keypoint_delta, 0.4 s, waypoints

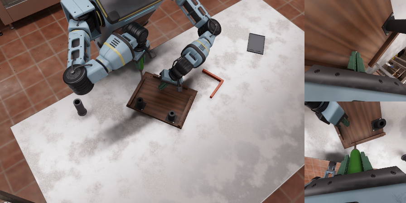R -49 1014 771, 3 100 0, -51 2 -86, 33. L 57 1171 734, -49 87 -2, -87 -49 0, 2. Base. Camera 1961, 1 88 48, 100 -1 0

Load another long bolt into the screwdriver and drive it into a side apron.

R499499499488500470521500526 L498519501505504502498499502 B500500500
